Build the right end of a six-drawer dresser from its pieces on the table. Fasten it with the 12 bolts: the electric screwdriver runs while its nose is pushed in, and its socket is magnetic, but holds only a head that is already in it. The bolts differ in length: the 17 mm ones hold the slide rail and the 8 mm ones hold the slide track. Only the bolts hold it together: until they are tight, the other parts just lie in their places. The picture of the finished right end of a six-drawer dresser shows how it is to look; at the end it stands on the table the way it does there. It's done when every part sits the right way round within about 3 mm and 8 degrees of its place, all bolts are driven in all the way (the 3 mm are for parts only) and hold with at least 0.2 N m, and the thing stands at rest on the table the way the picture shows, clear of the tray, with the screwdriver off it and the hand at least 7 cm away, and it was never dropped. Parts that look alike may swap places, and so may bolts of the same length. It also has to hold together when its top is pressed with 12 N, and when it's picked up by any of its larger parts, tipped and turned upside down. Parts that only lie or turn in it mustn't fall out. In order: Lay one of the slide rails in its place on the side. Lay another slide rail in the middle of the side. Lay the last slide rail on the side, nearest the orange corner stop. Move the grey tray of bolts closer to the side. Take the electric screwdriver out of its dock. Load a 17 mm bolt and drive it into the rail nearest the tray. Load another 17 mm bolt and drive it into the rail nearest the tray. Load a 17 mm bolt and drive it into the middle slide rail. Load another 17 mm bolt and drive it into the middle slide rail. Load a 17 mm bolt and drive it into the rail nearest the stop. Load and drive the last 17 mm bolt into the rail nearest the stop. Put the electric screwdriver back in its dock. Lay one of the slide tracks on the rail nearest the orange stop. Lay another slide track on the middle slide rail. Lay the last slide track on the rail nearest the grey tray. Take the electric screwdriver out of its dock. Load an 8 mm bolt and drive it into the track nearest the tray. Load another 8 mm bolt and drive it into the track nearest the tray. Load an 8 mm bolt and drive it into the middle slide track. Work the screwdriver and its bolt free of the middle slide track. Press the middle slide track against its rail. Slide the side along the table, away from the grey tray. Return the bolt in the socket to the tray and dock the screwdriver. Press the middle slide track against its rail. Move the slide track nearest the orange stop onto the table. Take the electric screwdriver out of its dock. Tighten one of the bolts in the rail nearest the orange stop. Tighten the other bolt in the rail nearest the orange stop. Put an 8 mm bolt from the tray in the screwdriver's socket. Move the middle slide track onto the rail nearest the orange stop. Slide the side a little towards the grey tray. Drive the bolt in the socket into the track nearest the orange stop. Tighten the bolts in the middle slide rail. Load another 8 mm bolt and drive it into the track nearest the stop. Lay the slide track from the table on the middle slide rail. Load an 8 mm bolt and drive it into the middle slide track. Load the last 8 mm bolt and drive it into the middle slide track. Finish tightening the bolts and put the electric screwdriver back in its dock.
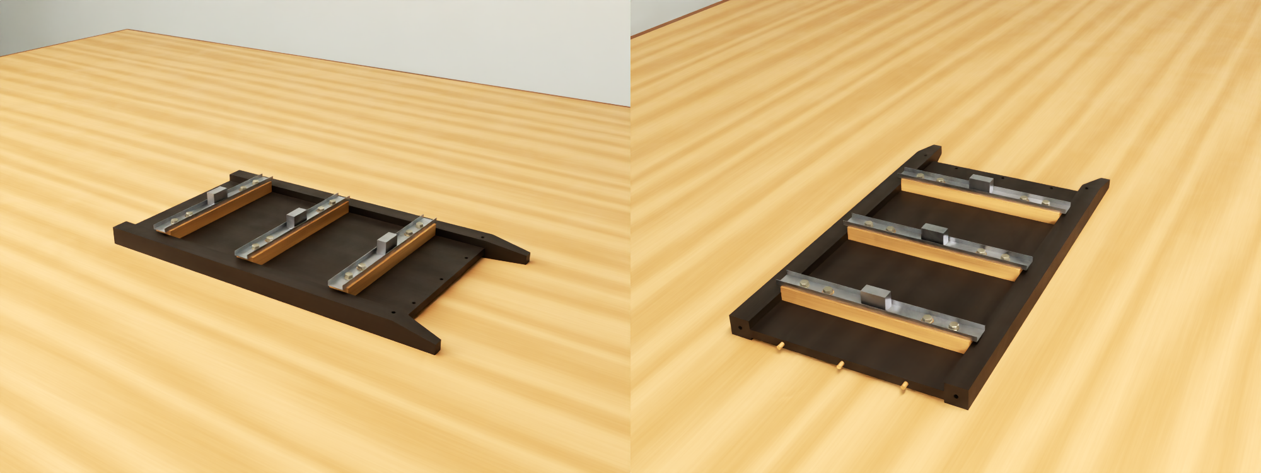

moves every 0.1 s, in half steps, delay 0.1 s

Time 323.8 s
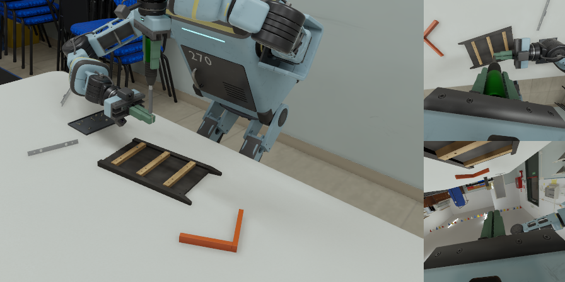C530 R467639515578508438562499578002e393633619 L465600514500600500448500586031e537564492

L491492495
L494496495
hold
hold
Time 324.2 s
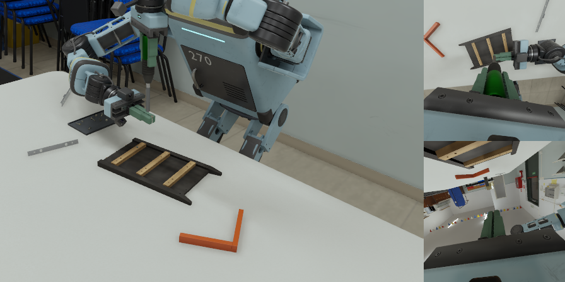C530 R467639515578508438562499578002e393633619 L464599513500600500448500586031e536564493

hold
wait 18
R500500500502500503500
R498500501505500509500
R498498501507500512500
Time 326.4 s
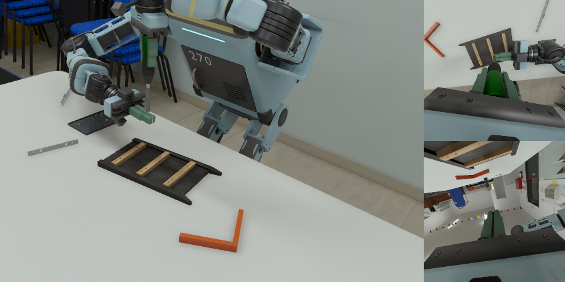C530 R467639514578510438562499578002e393632619 L464599513500600500448500586031e536564493

R497498502509500511500
R498500501506500508500
R498500501504500505500
hold
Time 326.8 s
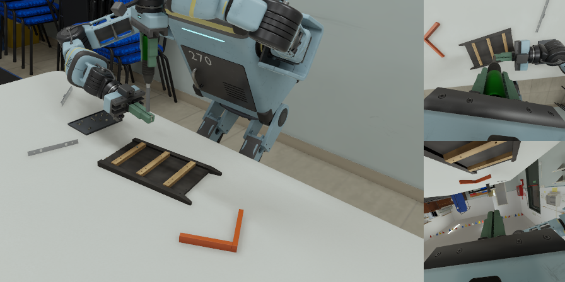C530 R466639515577519439562500578002e390624617 L464599513500600500448500586031e536564493

R500500500
hold
hold
hold
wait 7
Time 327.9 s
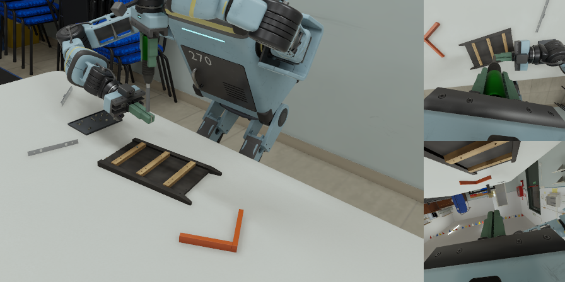C530 R466639515577519439562500578002e389623617 L464599513500600500448500586031e536564493

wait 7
L501502502
L505510504
L506514505
L508512507
L505506506
